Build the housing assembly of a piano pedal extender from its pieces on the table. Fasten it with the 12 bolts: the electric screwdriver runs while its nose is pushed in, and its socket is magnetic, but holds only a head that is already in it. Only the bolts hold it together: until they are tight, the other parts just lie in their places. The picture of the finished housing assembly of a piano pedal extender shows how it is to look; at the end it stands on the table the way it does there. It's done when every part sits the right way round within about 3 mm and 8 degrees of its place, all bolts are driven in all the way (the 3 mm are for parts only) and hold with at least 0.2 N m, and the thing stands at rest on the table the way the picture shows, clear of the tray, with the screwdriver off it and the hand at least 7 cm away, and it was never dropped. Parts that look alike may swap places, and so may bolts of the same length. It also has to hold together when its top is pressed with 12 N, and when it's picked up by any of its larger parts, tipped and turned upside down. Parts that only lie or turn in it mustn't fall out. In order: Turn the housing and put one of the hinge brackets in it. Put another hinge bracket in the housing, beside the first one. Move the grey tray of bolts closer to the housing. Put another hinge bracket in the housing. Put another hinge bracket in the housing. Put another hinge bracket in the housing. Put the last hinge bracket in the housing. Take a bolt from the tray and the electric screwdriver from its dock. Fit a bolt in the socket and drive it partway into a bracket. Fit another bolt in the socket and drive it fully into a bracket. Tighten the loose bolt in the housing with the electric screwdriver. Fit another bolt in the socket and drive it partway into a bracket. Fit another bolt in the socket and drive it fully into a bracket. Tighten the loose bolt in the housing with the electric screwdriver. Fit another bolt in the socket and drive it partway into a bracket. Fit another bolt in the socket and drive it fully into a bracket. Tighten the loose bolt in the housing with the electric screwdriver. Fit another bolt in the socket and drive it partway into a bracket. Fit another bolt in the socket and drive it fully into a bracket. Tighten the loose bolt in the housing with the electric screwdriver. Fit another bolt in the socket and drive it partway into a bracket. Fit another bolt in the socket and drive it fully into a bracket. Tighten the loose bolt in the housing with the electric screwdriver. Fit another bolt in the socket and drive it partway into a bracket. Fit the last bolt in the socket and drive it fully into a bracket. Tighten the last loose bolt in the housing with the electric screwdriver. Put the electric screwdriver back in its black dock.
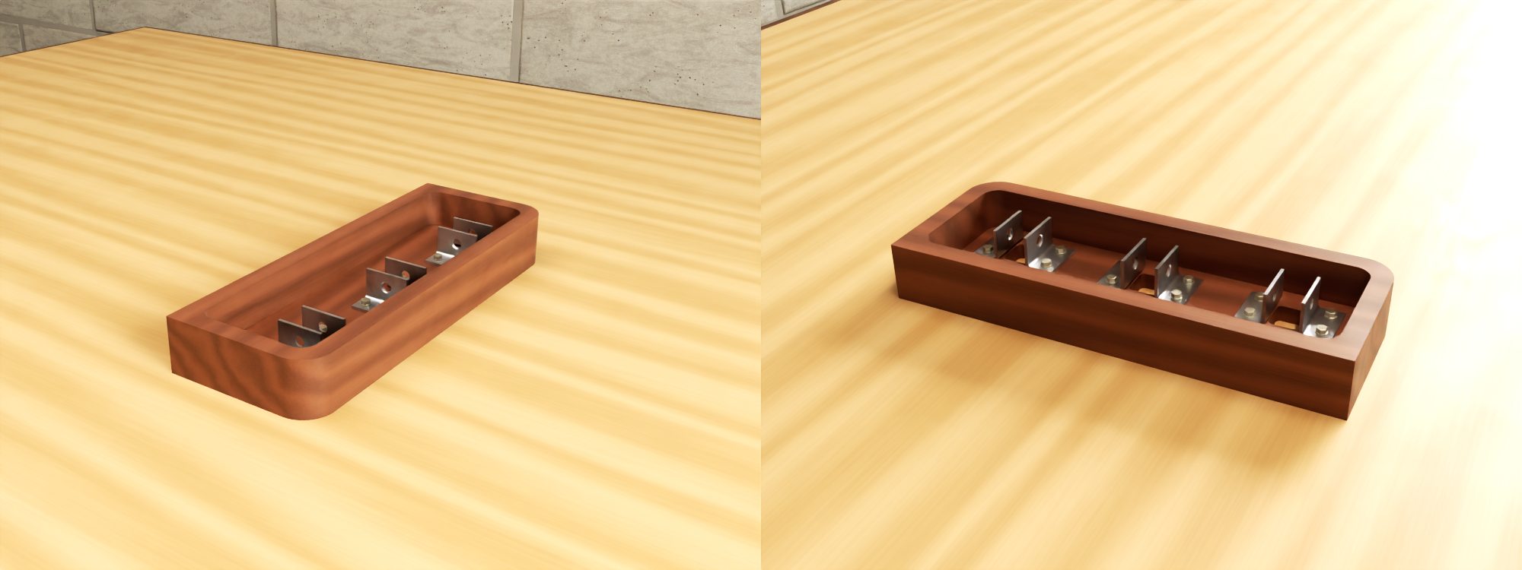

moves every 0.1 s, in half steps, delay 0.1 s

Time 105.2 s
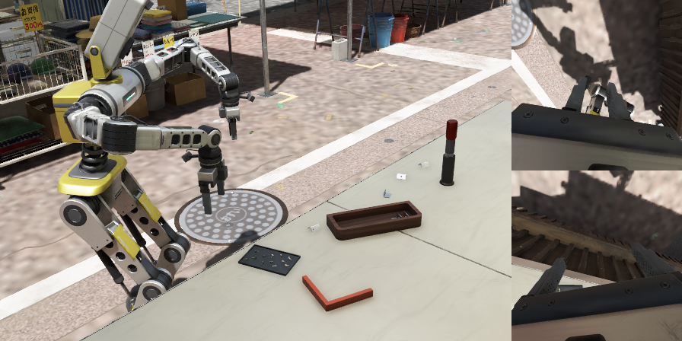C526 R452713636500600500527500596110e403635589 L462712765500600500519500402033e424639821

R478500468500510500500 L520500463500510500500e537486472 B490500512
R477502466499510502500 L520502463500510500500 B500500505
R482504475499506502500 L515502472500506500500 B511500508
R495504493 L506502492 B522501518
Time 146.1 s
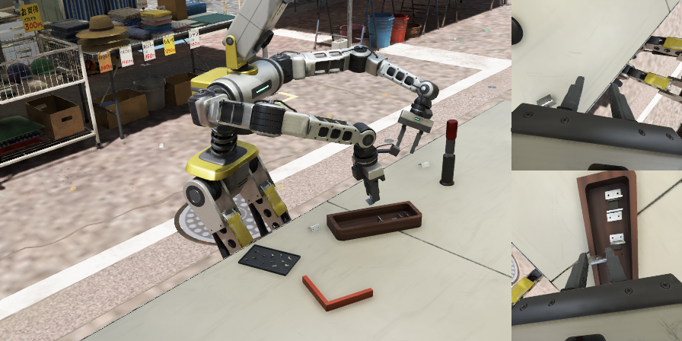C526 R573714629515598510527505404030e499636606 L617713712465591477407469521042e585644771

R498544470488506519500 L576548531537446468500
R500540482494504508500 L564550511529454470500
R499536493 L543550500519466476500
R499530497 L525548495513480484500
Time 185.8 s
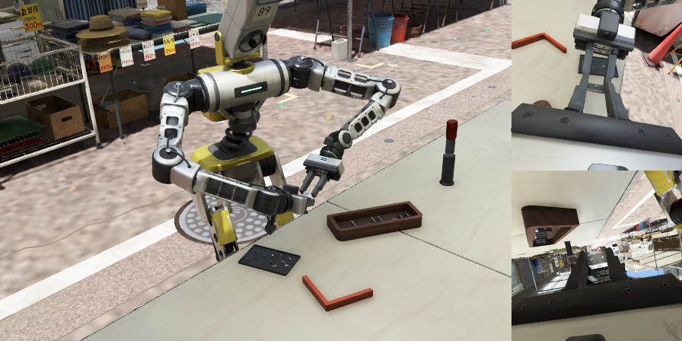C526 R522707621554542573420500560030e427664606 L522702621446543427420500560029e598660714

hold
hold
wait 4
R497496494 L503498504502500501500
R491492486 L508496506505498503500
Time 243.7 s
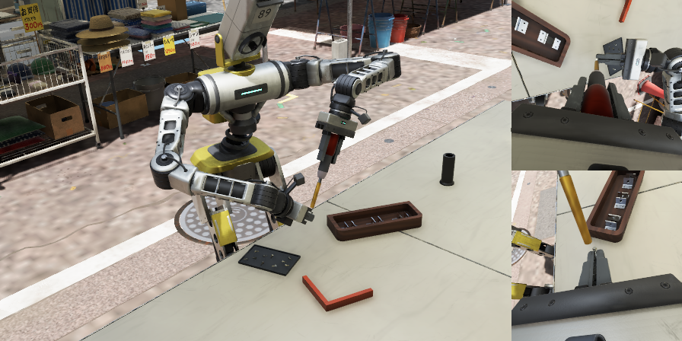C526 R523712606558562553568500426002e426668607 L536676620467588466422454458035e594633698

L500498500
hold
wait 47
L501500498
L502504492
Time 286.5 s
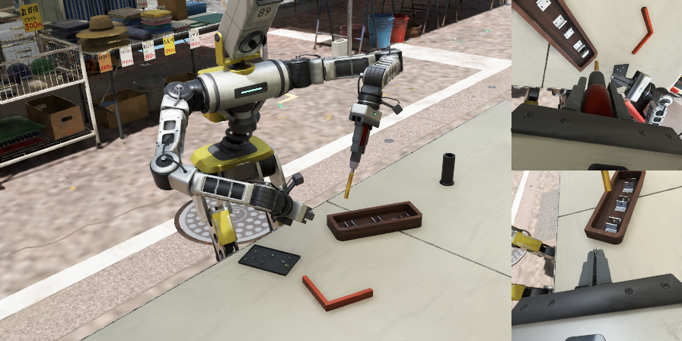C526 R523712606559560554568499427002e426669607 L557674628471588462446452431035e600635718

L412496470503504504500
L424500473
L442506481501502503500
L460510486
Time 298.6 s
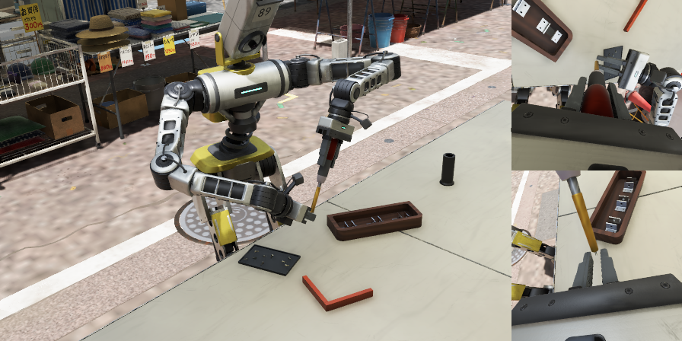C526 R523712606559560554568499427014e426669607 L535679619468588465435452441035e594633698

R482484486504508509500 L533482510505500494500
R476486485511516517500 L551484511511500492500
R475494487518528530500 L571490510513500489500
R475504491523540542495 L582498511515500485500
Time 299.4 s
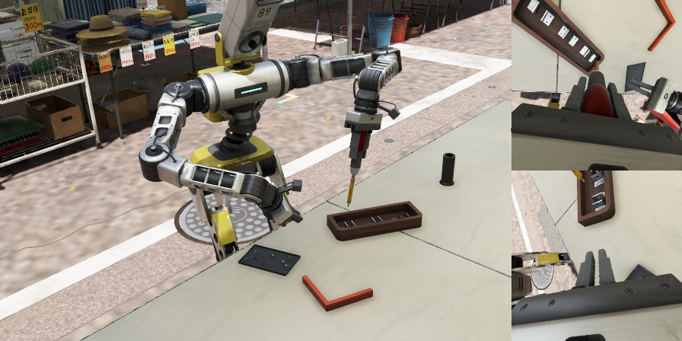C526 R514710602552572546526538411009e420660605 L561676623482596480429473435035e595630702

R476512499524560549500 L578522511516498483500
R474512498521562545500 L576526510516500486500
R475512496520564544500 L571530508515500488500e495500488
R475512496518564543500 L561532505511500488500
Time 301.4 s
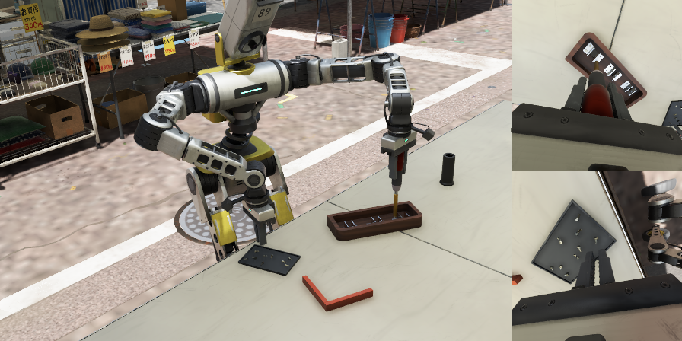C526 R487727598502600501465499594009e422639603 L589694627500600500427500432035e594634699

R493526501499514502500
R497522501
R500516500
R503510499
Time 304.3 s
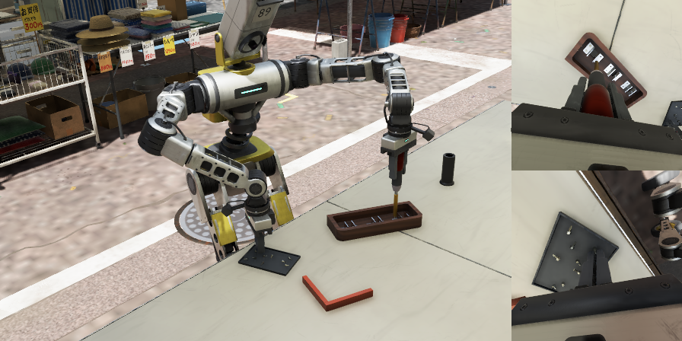C526 R486733598500600501473499596002e424642602 L589694627500600500427500432035e594634699

hold
R500500500500500500507
hold
hold
hold
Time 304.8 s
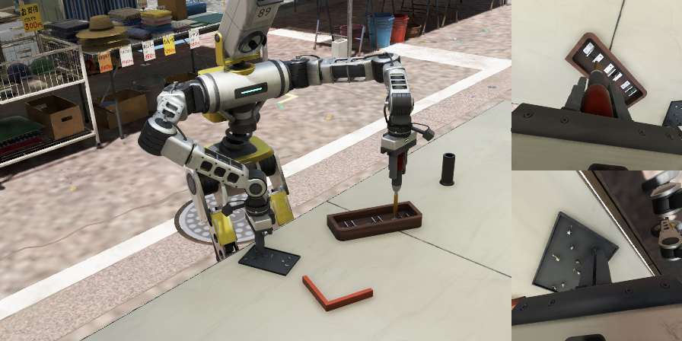C526 R486733598500600501473499596002e424642602 L589694627500600500427500432035e594634699

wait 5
L500500500
L500504500
L502506501
hold
L500498500
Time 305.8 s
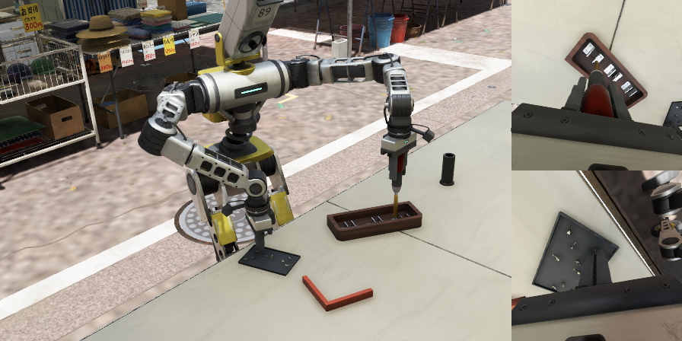C526 R486733598500600501473499596002e424642602 L589695627500600500427500432035e595635699

hold
hold
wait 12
L502498501
L503500499
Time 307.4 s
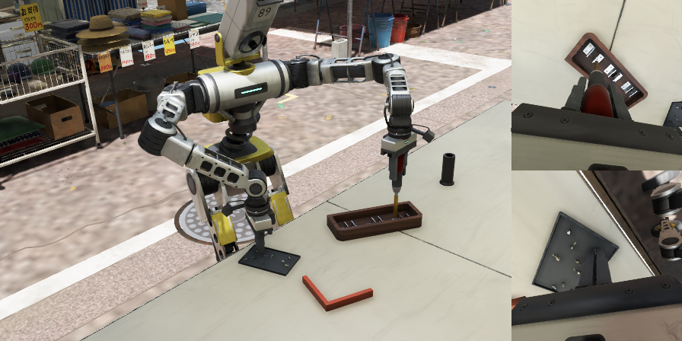C526 R486733598500600501473499596002e424642602 L589695627500600500427500432035e595635699

L503504499
L500504500
hold
hold
hold
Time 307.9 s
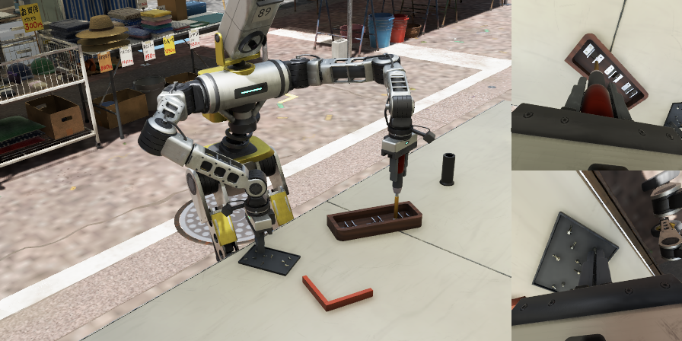C526 R486733598500600501473499596002e424642602 L589696627500600500427500432035e595635699

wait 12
L498498499
L498494499
hold
hold
L500498500
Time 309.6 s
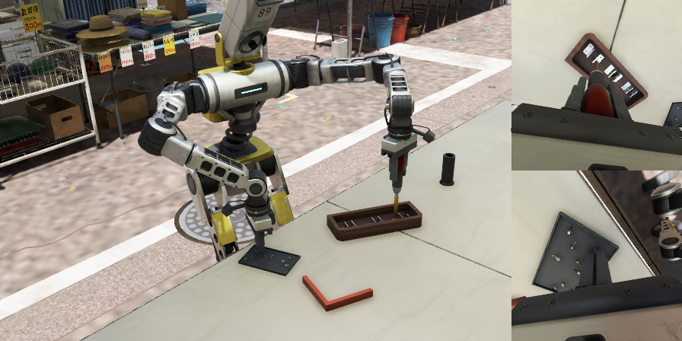C526 R486733598500600501473499596002e424642602 L589695627500600500427500432035e595635699

L500502500
L498504499
hold
hold
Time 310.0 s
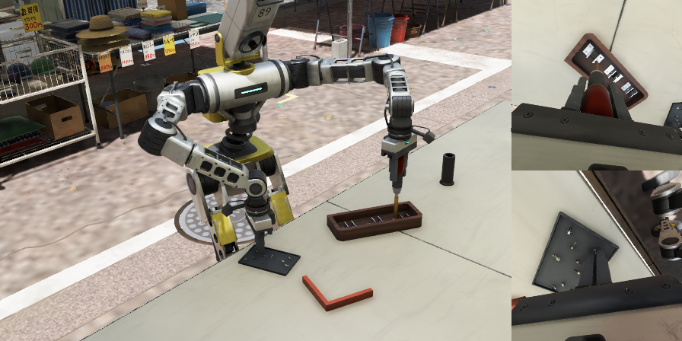C526 R486733598500600501473499596002e424642602 L589696627500600500427500432035e594635699

hold
hold
hold
hold
L500500500500500500500
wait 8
R500498500
R500490500 L500504500
R502482501500496500500 L500508500
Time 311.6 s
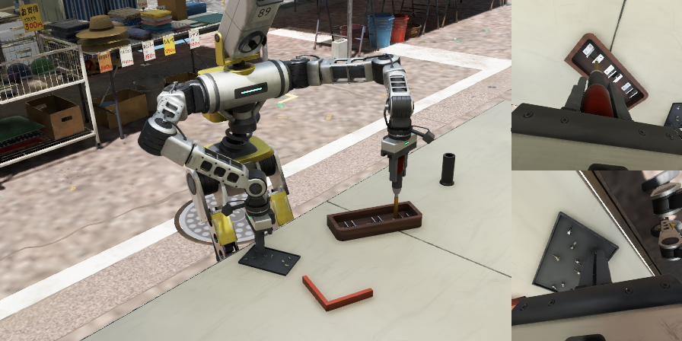C526 R486733598500600501473499596002e424642602 L589696627500600500427500432035e594635698

R506474501502486496500 L500512500
R511472501504472493500 L500516500
R514474503506454489500 L499514502
R520478506507440486500e493494501 L499514502
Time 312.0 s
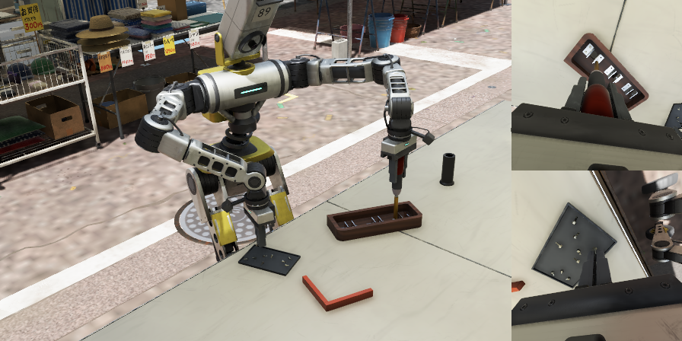C526 R488726598505600503453499588002e421639603 L589697627501600500427500432035e594635698

R526482507507430483500
R529484504506426480500
R529486506503424477500
R530486507502424474500
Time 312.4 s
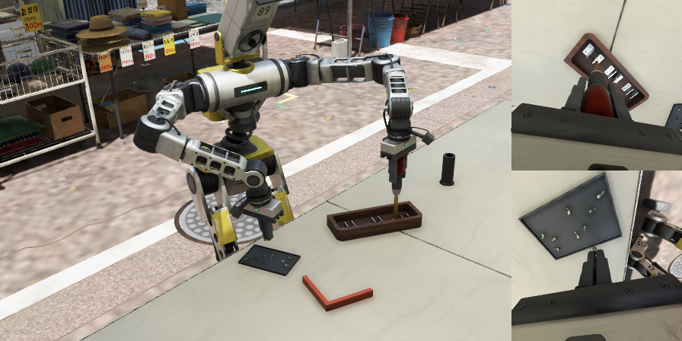C526 R493723599513598512418504557002e420640603 L589697627501600500427500432035e595635698

R530488507499424472500
R529488506498424470500
R529488506496426469500
R529488506493428467500
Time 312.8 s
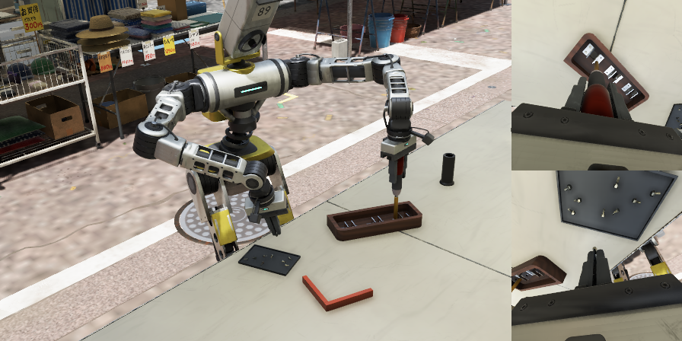C526 R499720601525594522403525503002e419644603 L589697627501600500427500432035e595635698

R529490506489428465500
R529490506488430462500
R529490504486430461500
R529490504486432459500 L501506503
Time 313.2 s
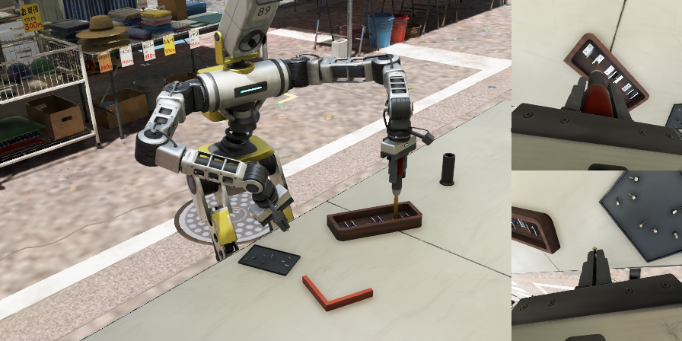C526 R506717602535588531425547453002e419650603 L589697627501600500427500432035e595635698

R529490506484434458500 L500500504497500501500
R528490508480436456500 L500498513491500500500
R529490509479436455500 L499500527480500499500
R529492506478438452500 L499502536470500500500
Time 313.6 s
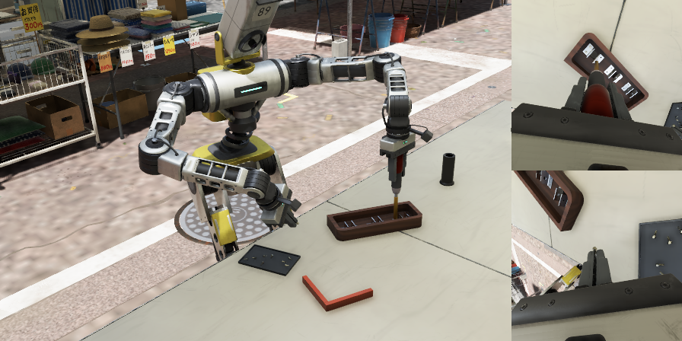C526 R513715604546579541483553417002e421658604 L589696630501600491427495432035e598635706

R529492506476442451500 L501506541466500500500
R529492506474444450500 L498508542465500498500
R529492506472446447500 L497510539465500498500
R527494505472448447500 L498510535469500499500
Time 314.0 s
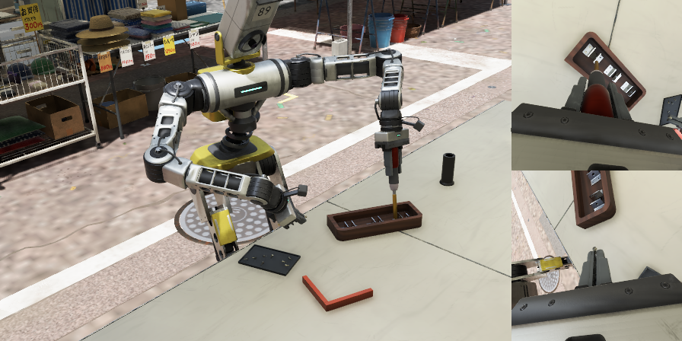C526 R518713605553570548531537412002e423663606 L588698638502594467427479435035e601638723

R523494503473454452500 L499508529475500500500
R519496503478464461500 L498504521482502500500
R512496504484476474500 L497500514489502499500
R506498501490486484500 L499496511496500500500
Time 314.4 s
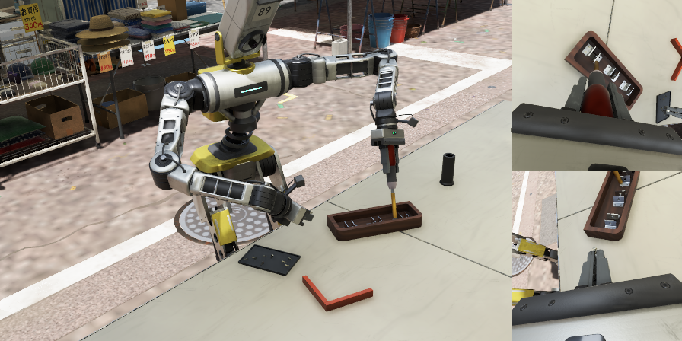C526 R523712606559560554564505424002e426669607 L588700643502587451426468440035e601641739

L499496511
L500496509
R499500502
L499498502
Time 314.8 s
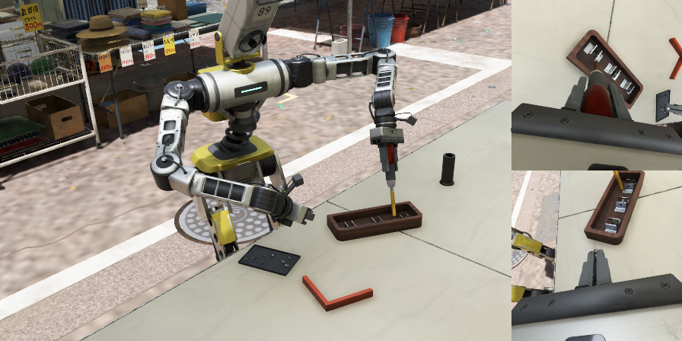C526 R524712606560559555568500426002e426670608 L588699645502587450427468440035e601642743

R500500500500500500500
hold
R500500500
L500498500498500499500
hold
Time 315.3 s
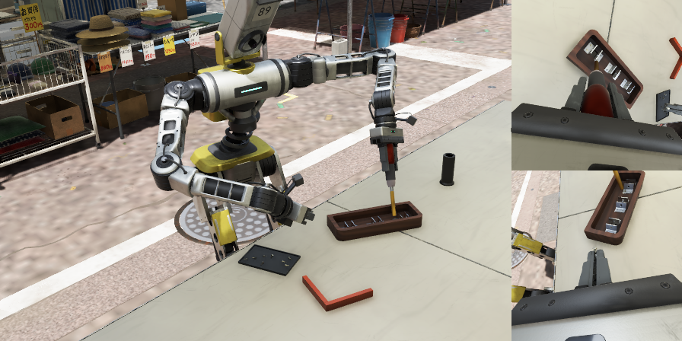C526 R524712606560559555568500426002e426670608 L588699645502587450426468440035e601642743

hold
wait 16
L501492503
L501486503
L496476503
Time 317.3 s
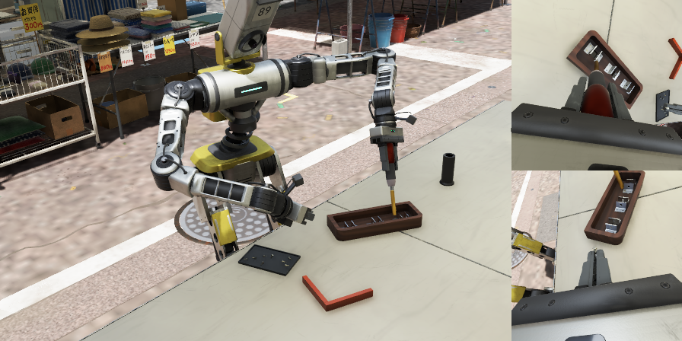C526 R524712606560559555568500426002e426670608 L588698646503586450426468441035e600641743

L492468503501500503500
L480462496503500504500
L466456487504502505500
L448454475507504508500
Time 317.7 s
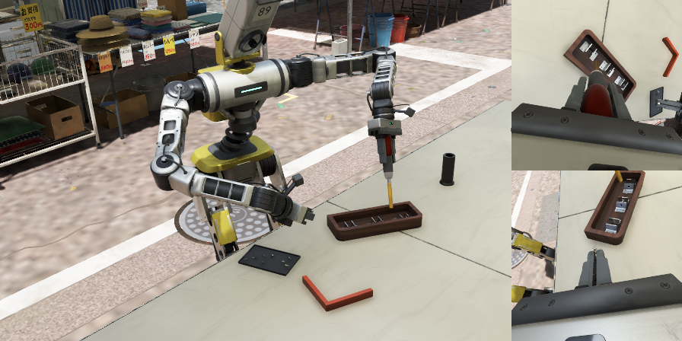C526 R524712606560559555568500426002e426670608 L585691645501587451427467440035e600640743

L434452467508504511500
L428456465508504511500
L427458462508504511500e498472427
L427462457508504511500
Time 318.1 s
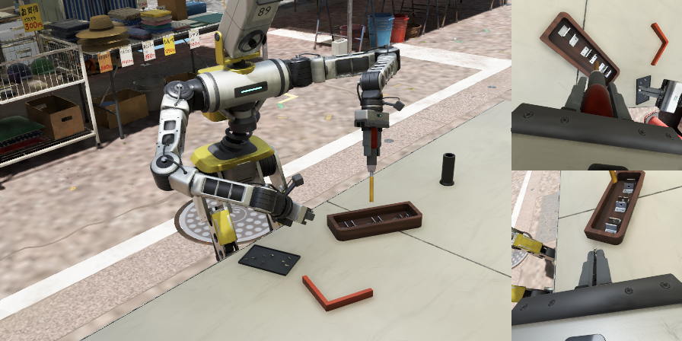C526 R524712606560559555568500426002e426670608 L570682638492590457428465440035e602637731

L426466456510504512500
L425470458510504512500
L426474461508502511500
L425480458508502511500
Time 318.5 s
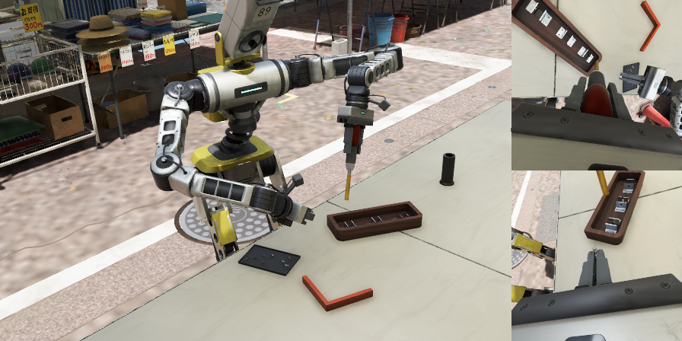C526 R524712606560559555568500426002e426670608 L554675629483592464429464440035e599631713

L427486457510504512500e471484426
L433492460508504511500
L442498468504502509500
L458504478503502506500
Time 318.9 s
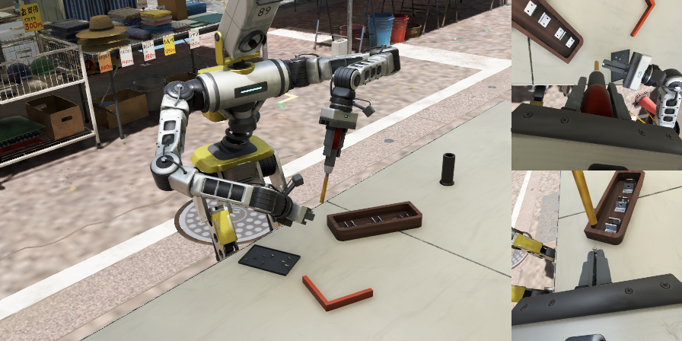C526 R523712606560559555568500426002e426670608 L538672620475592471430462439035e593628697

L473508486503502504500
L488508493
L496506498
L500504500
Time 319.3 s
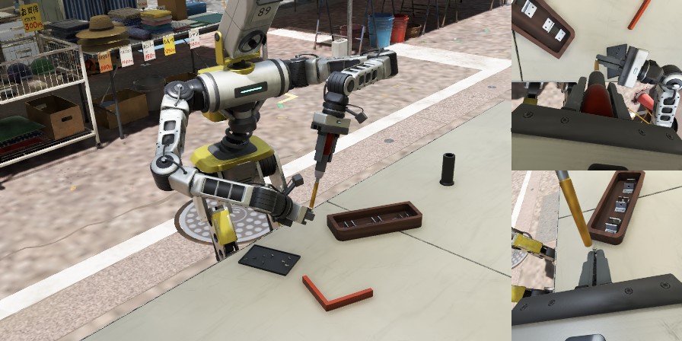C526 R524712606560559555568500426002e426670608 L533674617473592473431462439035e590629691

L500500500
L500498500
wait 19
L502502496
L505506494
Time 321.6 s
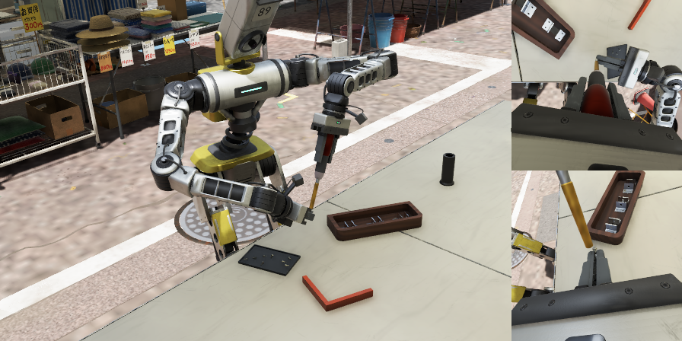C526 R524712606560559555568500426002e426670608 L533675617473592473431462439035e590629691

L505506494
hold
L500502500
L498506499
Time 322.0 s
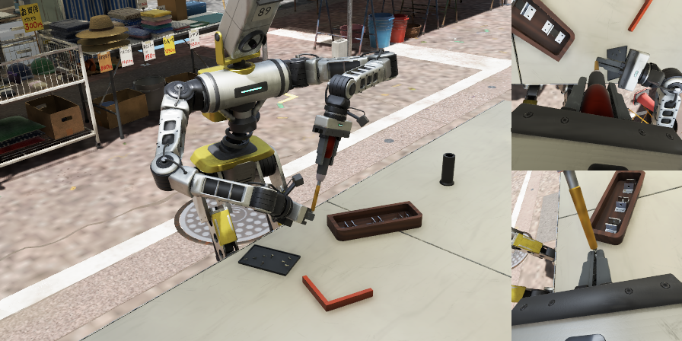C526 R524712606560559555568500426002e426670608 L534676616473592473431462439035e590630691

L498506499
R500498500 L498502499
hold
hold
hold
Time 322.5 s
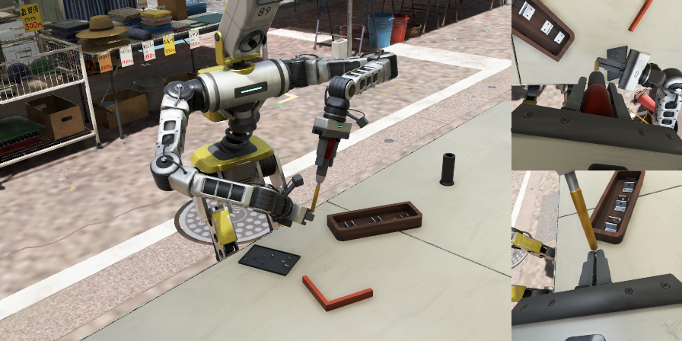C526 R523712606559559554568500426002e426670608 L534677616473592473431462439035e589630690

hold
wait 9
L500502500496510498500
L498502499494520495500
L498502499499506497500
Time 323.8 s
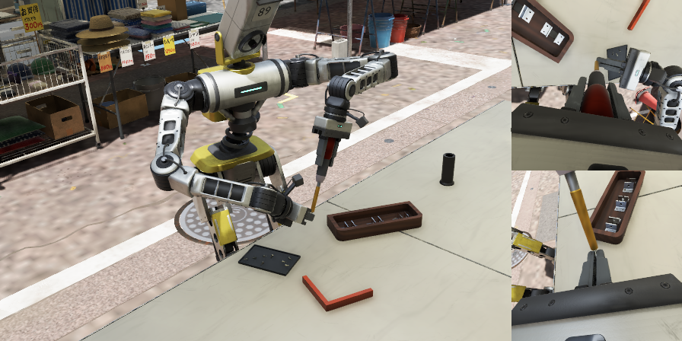C526 R523712606559559554568500426002e426670608 L534677616473592472427461443035e590630691

L498502499504484505500
L500502500509472509500
L500500500509470509500
L498500499506480505500
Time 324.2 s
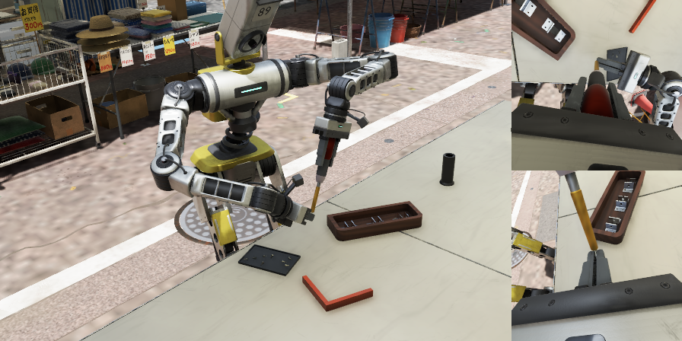C526 R523712606559559554568500426002e426670608 L534677616473592473436461434034e590630690

hold
L500502500
hold
hold
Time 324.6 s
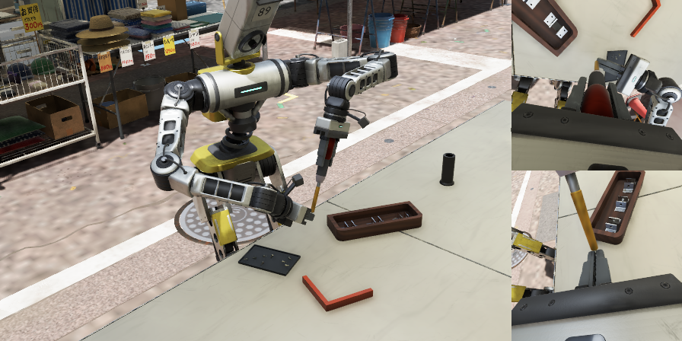C526 R523712606559559554568500426002e426670608 L534677616473592473440462430035e589630690

hold
hold
hold
hold
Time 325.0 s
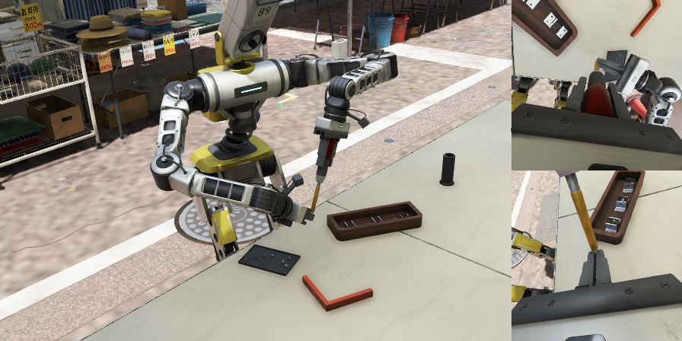C526 R523712606559559554568500426002e426670608 L534677616473592473440462430035e590630690

hold
hold
hold
hold
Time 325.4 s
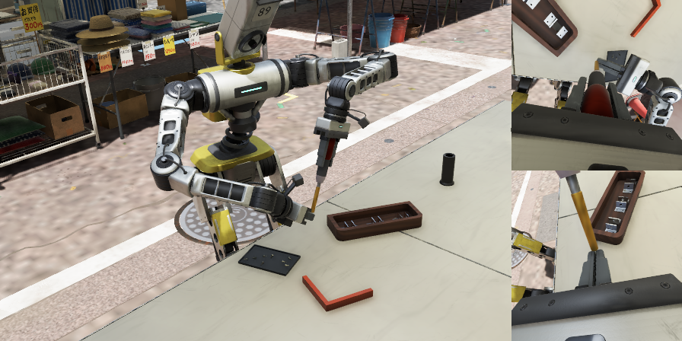C526 R524712606560559555568500426002e426670608 L534677616473592473440462430035e589630690

hold
L500498500500502500500
L500498500496514495500
L500498500493526492500
L500500500491532491500
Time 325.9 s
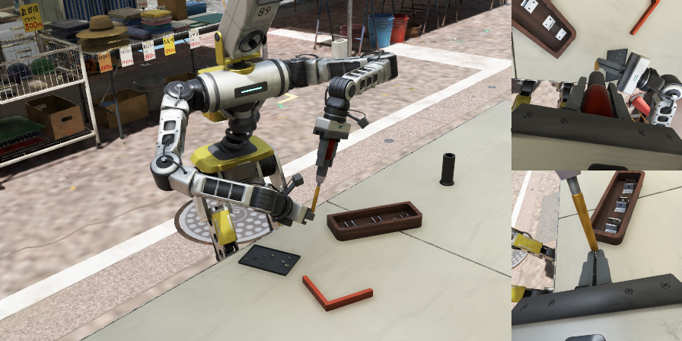C526 R524712606560559555568500426002e426670608 L534677616473592473434461435035e590630690

L500500500491534491500
L499498502489532490500
L499498502489532490500e500496500
L500498500491532491500
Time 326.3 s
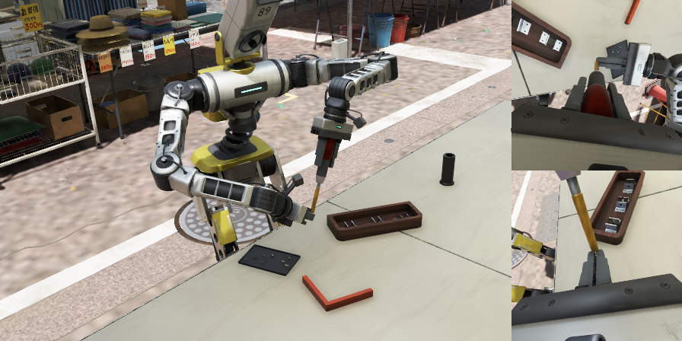C526 R523712606560559555568500426002e426670608 L534677616473592472416463460035e590631690

L500498500491532491500
L499500502491532491500
L499498502491532491500
L500498500491532491500
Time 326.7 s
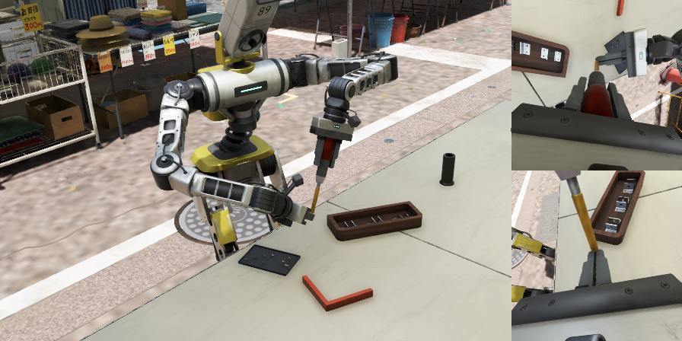C526 R523712606560559555568500426002e426670608 L534678616473592472408467481035e590632690

L500498500491534491500
L500498500491534491500
L499498502491532491500
L499498502491532491500
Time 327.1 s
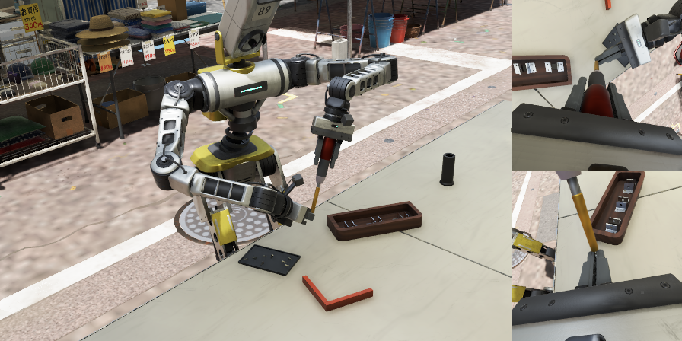C526 R523712606560559555568500426002e426670608 L534677616473592473404473507035e590632690

L499498502491530491500
hold
L500498500500504500500
hold
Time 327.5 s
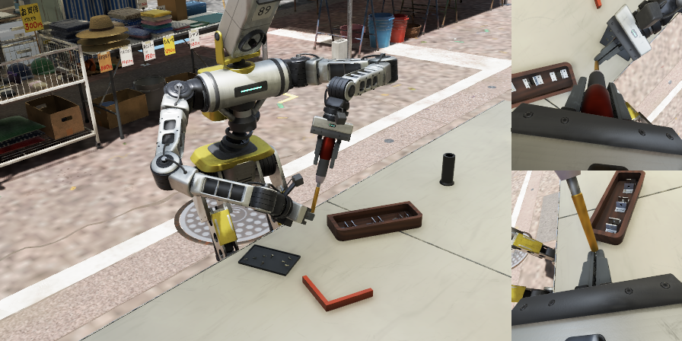C526 R523712606560559555568500426002e426670608 L534677616473592472405479524035e590633690

hold
hold
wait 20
R500500500500500500515
R500500500500500500512
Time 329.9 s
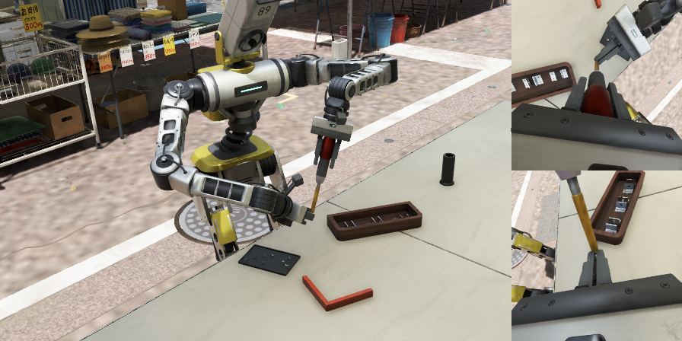C526 R523712606560559555568500426002e426670608 L534677616473592473405479524035e590633690

hold
hold
hold
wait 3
R498498499 L502496501
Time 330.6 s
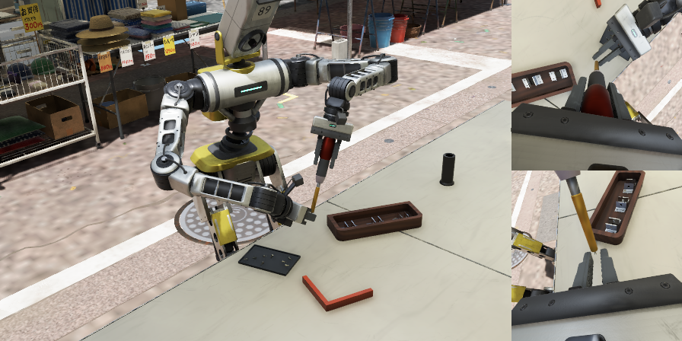C526 R523712606560559555568500426014e426670608 L534677616472592473405479524035e590633690

R492494494 L507490504
R486488488 L514484507501498498500
R476488481493498505500 L529482509505490498500
R465492472485498510497 L550484508510484498500
